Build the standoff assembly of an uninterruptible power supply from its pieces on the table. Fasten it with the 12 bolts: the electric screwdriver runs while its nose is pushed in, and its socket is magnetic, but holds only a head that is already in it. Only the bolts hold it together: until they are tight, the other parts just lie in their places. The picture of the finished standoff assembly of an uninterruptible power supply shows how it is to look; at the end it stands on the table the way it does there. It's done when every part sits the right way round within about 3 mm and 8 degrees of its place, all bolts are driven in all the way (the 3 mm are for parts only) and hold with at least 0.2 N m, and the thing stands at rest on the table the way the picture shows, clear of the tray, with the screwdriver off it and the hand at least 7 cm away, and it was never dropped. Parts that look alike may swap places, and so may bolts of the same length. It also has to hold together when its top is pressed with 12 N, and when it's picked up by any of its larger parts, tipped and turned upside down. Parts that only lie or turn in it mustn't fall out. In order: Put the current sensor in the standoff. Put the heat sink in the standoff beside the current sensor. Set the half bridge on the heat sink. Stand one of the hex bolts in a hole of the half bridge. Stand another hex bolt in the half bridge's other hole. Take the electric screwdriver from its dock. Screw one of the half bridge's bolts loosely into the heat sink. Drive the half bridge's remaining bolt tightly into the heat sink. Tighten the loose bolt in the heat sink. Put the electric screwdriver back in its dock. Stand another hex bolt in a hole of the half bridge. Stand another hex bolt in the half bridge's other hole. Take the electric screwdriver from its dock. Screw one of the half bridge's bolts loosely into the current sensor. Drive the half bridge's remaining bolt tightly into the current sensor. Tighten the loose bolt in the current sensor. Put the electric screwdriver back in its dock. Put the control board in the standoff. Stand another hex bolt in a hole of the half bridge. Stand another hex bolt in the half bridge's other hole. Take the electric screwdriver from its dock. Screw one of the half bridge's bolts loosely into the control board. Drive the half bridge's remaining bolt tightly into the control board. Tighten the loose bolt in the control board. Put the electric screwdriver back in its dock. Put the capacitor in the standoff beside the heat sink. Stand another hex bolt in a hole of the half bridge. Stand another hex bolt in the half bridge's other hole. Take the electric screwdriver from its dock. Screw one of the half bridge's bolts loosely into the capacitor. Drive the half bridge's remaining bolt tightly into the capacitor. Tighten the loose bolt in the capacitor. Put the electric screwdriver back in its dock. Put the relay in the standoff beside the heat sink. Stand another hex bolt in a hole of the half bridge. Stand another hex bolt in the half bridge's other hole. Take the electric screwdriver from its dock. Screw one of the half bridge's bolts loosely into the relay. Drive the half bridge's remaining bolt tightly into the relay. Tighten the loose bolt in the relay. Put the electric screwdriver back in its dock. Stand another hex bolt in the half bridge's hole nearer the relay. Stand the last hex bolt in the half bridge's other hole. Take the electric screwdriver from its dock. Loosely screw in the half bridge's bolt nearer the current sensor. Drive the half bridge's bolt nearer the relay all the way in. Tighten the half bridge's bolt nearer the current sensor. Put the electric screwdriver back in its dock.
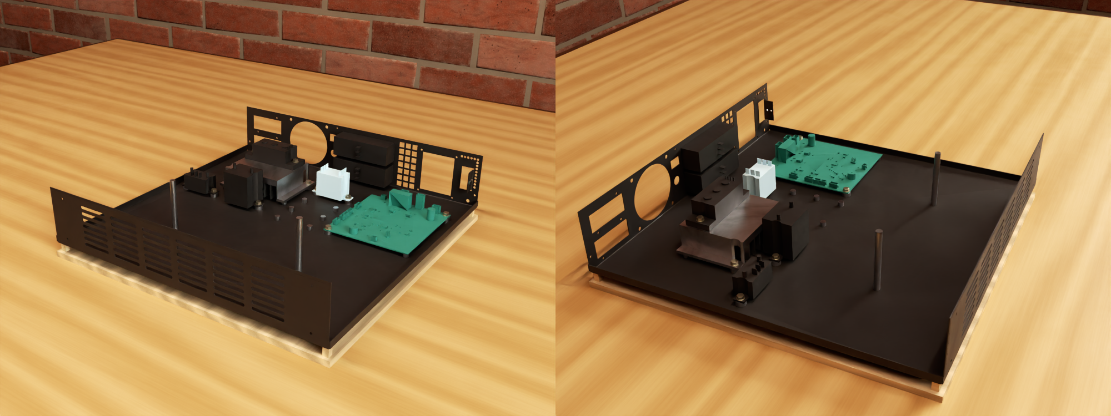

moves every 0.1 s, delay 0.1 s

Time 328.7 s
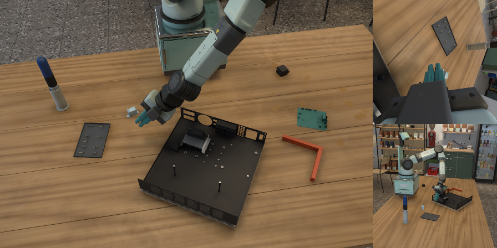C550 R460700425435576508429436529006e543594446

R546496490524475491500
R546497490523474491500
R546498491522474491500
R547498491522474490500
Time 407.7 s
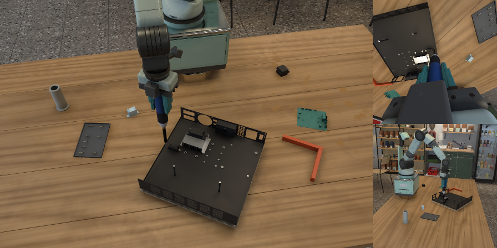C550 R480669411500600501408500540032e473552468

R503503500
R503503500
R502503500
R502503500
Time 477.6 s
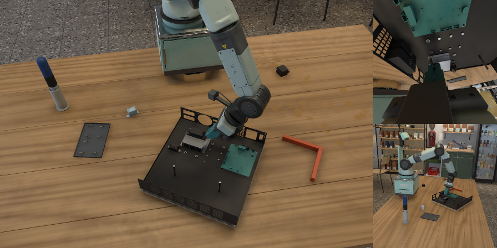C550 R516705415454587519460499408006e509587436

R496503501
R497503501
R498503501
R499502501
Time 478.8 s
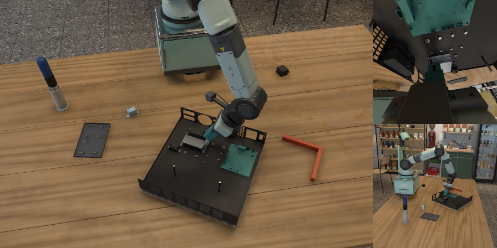C550 R514708416454587519460499408006e508588435

R500501499
hold
hold
hold
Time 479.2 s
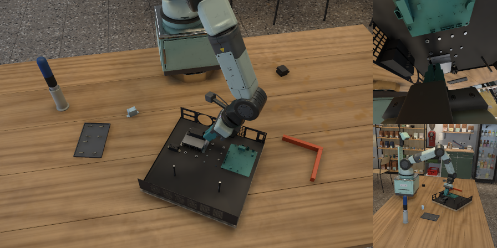C550 R514708416454587519460499408006e508589435

R500501501
hold
R500502500
hold
R500502500
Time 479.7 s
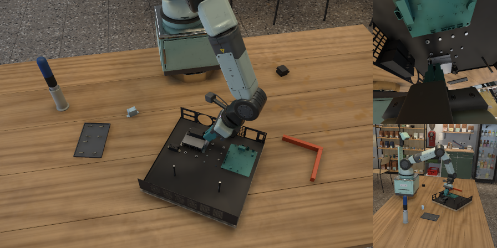C550 R514709416454587519460499408006e508589435

R500502500
R500502500
R500502500
hold
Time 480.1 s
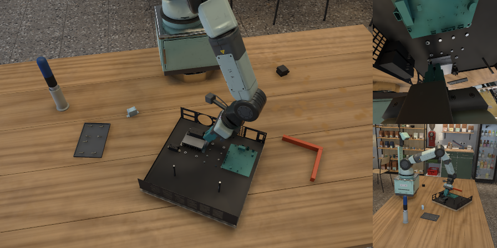C550 R514709416454587519460499408006e509590434

R500501500
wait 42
R500501500500500499509
hold
hold
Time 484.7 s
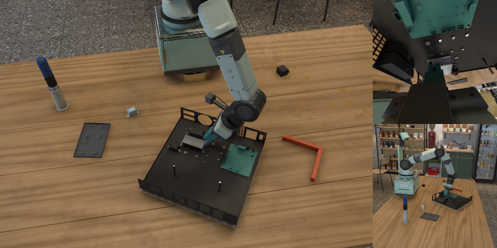C550 R514709416454587519460499408006e509590434

hold
R500499500
R501496500
R501492500
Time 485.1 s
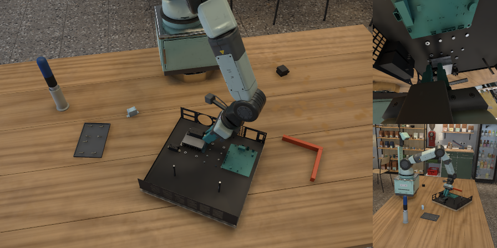C550 R514709416454587519460499408015e508590434

R496485499498504502500
R488479499494509504496
R474485500488517507500e495483508
R461496501484524510500
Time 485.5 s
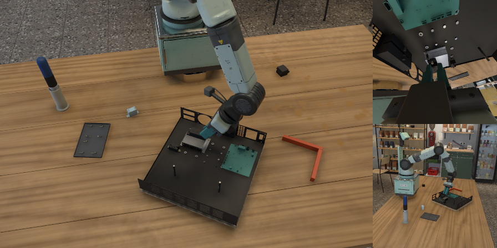C550 R512703415453586518454494411015e508584437

R454502502481528511506
R454502503480528510500
R452502503479527510500
R452502502479527510500
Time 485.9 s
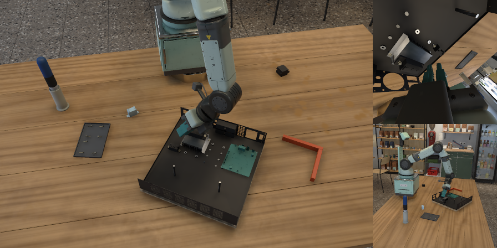C550 R490703417446583514425460447011e507580439

R453502502478527510500
R454501503478526509500
R453501503477526509500e504504498
R453502502476525509500
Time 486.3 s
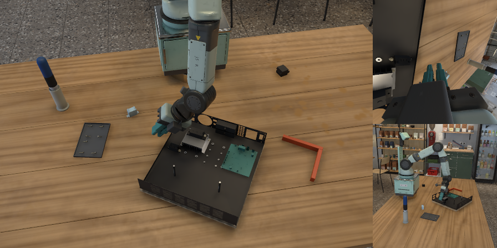C550 R469704418439579510421439496011e510581439

R454502503476525508500
R453501503475525508500
R454501502475524507500
R453502502474524507500
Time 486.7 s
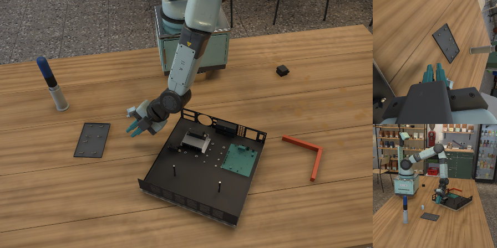C550 R449705419433574506437439548011e513586437

R453502503474524507500
R452502503473523507500
R452502502472522507500
R453502501472522506500
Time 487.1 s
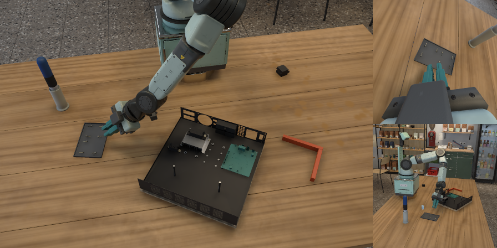C550 R428706420427569503467461586011e519599433

R458503501474520505500
R462504502477517505500
R475508501485511503500
R486511501491506502500
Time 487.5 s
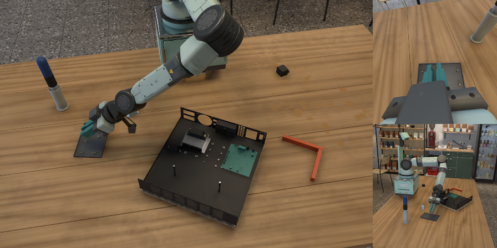C550 R410707421423563500495494600011e519617429

R495509501
R499503500
hold
R500500500
